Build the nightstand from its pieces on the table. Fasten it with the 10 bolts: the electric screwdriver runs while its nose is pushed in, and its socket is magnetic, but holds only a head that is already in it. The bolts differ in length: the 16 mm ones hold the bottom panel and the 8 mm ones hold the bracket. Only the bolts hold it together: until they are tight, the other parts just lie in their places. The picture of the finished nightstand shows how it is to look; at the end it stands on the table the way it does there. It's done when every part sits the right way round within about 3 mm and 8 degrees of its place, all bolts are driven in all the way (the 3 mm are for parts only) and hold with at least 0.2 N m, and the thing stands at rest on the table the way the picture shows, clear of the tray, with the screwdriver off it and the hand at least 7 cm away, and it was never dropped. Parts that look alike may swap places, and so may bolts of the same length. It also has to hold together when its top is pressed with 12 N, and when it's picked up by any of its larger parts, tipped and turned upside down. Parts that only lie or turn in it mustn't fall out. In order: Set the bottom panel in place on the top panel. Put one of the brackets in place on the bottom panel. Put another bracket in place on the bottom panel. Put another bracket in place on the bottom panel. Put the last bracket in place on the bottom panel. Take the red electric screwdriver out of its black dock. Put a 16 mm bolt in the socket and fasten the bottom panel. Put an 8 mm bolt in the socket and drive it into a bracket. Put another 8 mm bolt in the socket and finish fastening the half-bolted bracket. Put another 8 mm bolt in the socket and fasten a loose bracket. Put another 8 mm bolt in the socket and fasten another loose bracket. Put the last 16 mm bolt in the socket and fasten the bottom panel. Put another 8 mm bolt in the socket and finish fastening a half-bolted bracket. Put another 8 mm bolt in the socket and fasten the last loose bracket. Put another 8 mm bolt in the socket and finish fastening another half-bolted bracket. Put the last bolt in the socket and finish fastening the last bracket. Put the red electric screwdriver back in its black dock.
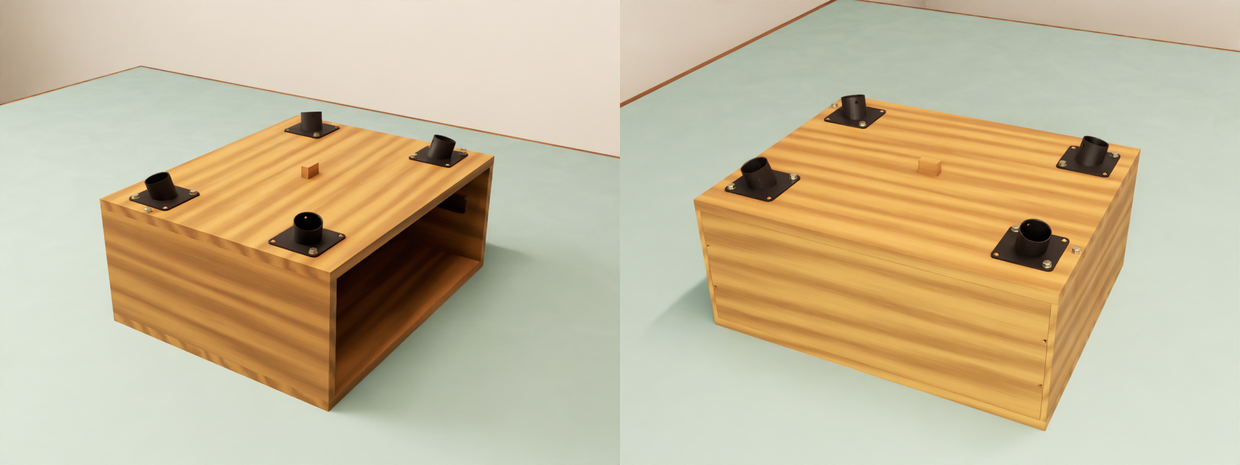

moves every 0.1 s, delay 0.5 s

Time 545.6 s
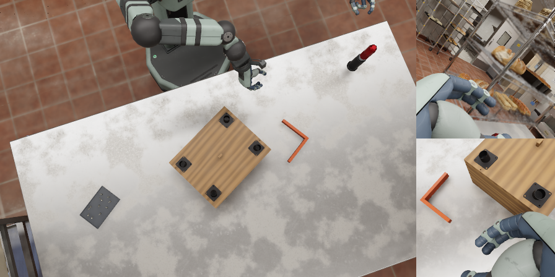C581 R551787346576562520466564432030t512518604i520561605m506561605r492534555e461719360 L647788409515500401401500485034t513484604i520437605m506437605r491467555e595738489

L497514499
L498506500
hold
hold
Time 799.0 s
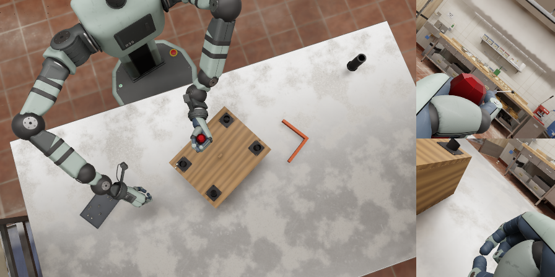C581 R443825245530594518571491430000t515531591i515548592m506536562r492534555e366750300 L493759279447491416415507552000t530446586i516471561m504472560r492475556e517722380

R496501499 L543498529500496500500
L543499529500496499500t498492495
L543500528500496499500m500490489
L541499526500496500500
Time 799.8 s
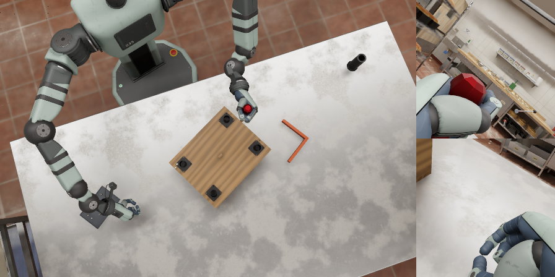C581 R433833235537587532562503421000t515531591i515548592m506536562r492534555e370760298 L531759301457491410410507542000t530445585i516471561m505472560r492475556e529720400

L504499504
Lr499490487
R500499501
hold
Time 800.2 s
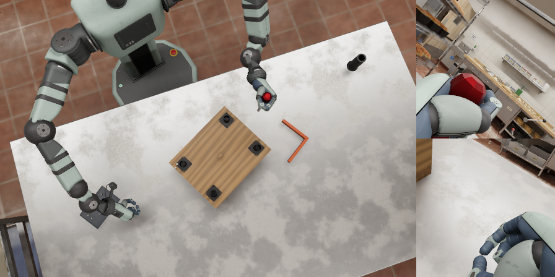C581 R433833235537587532562503421000t515531591i515548592m506536562r492534555e370760298 L546759310461491408408507538000t531445585i516471561m505472560r493475556e534721408

hold
Lm499490489
hold
B499497500
B497489500
Lm500490489 B494476500
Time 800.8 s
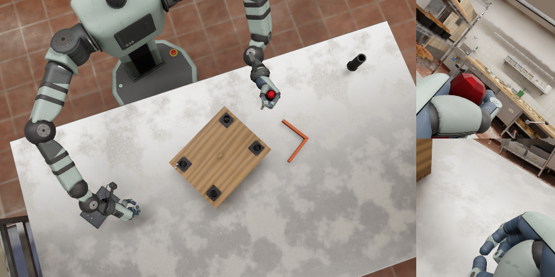C581 R433833235537587532562503421000t515531591i515548592m506536562r492534555e370760297 L548759311462490408408507537000t531445585i516471561m505472560r493475556e535722410

L495497500501500499500 B490462500
B487452499
B485445499
B484442500
B485444500
B486447500
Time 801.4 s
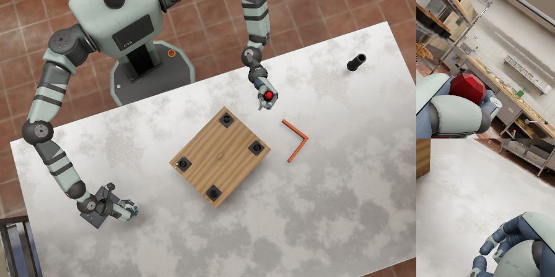C581 R430833234536588532562503421000t515531591i515548592m506536562r492534555e365760296 L545760310462490408407507537000t531445585i516471561m504472560r493475556e531721409

B488455499
B490466500
Lm501490489 B494479500
B498491500
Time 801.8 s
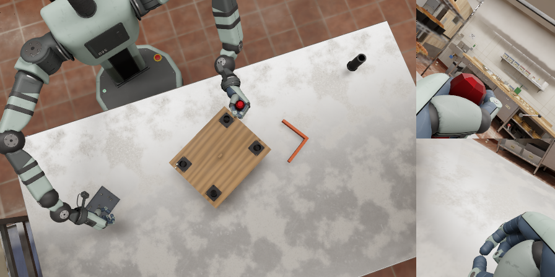C581 R405833226537587532562503421000t515531591i515548592m506536562r492534555e343760289 L520759302462491408408507538000t531445585i516471561m504472560r493475556e508721401

hold
hold
Lm500490489
hold
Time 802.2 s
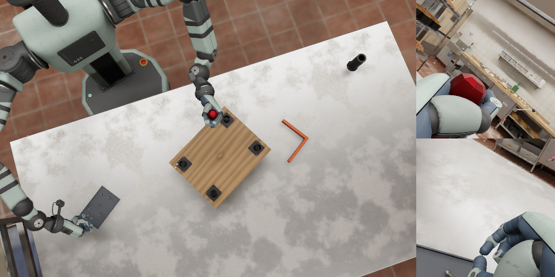C581 R385834220537587532561503421000t515531591i515548592m506536562r492534555e324760283 L501759295462491408408507538000t531445585i516471561m504472560r493475556e489721395

hold
hold
hold
hold
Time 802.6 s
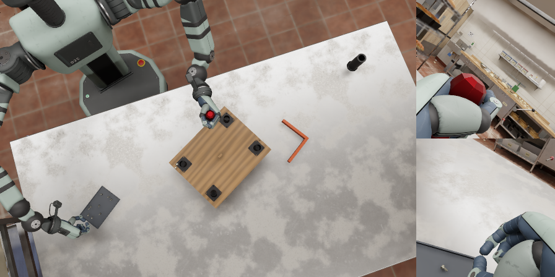C581 R385833220536587532562503421000t515531591i515548592m506536562r492534555e322760282 L501760295462491408408507537000t531445585i516471561m505472560r493475556e487721394

hold
hold
hold
Lm499490489
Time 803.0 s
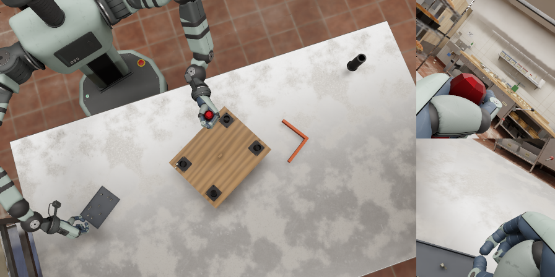C581 R384833219537587532561503421000t515531591i515548592m506536562r492534555e321760282 L499759295462491408408507538000t531445585i516471561m505472560r493475556e487721394

hold
hold
hold
Lm500490489
